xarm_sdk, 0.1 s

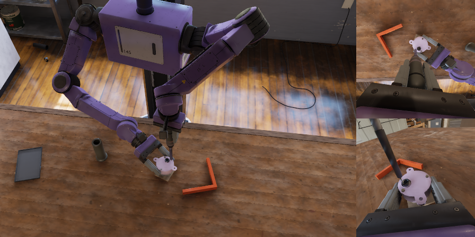R 471 223 803, 35 87 -34, 93 -37 0, 68. L 454 244 986, -1 0 -100, -3 -100 0, 31. Base. Camera 1067 488 1923, -58 -20 -79, -33 95 0
right.set_servo_cartesian([471.5, 223.4, 802.5, 180.0, -69.9, 68.4])
right.set_gripper_position(613)
left.set_servo_cartesian([454.3, 244.2, 986.4, 179.9, 0.5, -1.6])
left.set_gripper_position(278)
base.move(0.0, 0.0, 0.0)

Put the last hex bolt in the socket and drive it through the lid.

right.set_servo_cartesian([471.4, 223.3, 803.3, 179.8, -70.0, 68.6])
right.set_gripper_position(552)
left.set_servo_cartesian([452.7, 245.1, 986.2, 179.9, 0.4, -1.6])
left.set_gripper_position(0)
